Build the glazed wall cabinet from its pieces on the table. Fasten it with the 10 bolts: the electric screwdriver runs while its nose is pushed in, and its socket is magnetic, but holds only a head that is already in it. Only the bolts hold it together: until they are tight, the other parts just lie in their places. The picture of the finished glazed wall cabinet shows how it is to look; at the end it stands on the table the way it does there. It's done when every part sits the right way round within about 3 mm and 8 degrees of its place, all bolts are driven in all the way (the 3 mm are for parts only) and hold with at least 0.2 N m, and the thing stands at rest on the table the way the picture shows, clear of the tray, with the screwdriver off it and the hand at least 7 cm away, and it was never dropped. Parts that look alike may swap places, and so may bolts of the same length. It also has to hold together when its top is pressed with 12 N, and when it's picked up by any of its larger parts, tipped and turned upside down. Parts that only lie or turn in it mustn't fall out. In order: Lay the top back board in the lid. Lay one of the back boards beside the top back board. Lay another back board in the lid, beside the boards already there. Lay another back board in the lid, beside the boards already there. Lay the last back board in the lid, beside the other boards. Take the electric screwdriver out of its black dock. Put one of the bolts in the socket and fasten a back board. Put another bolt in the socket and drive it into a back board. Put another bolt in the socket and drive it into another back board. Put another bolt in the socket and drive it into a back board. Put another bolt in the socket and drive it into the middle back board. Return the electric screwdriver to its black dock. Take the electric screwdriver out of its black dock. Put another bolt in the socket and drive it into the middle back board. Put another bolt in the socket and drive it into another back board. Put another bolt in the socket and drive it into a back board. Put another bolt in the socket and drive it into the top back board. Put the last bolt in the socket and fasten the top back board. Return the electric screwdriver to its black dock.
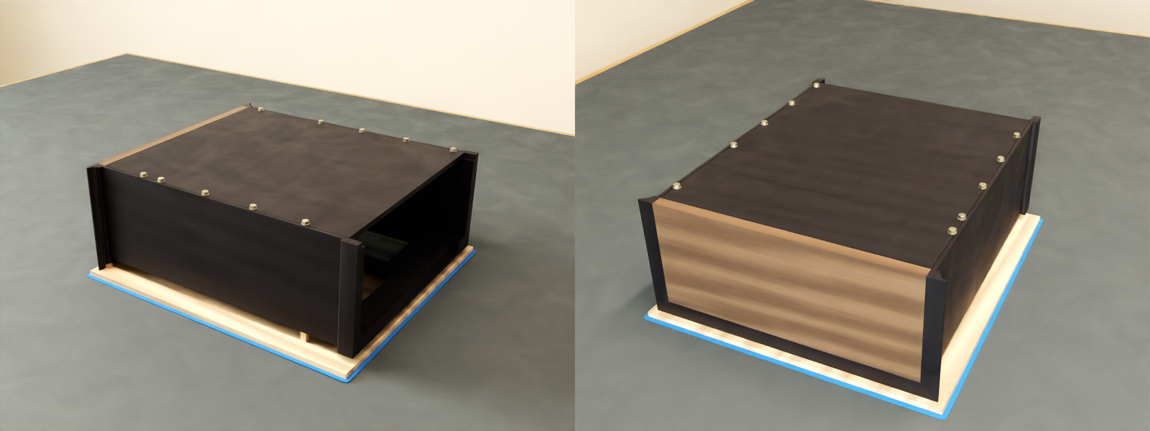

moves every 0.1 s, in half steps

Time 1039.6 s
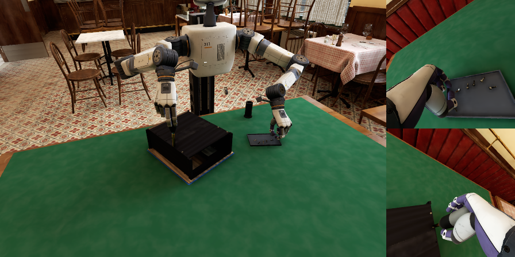C533 R477606431501600506500506400043t515516624i524573626m506573625r490541561l478540554e420580510 L593663476486599495467500594001t518465606i518441608m506457574r490460566l479461560e643606567

R498502501r500500502l500500503
R494502500499500502500r500500502l500500502
R492504500t500501500r500500502
R494504500r500500502l501500502
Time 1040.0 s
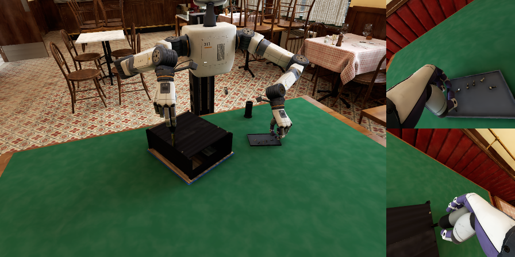C533 R476606431500600505500505400043t515516624i524573626m506573625r490541563l478539558e420580511 L593663476486599495467500594001t518465606i518441608m506457574r490460566l479461560e643606567

Rt500502500r500500502
Rr500500502
hold
Rr500499501
Rt500501500l500499500
hold
Rt500501500
hold
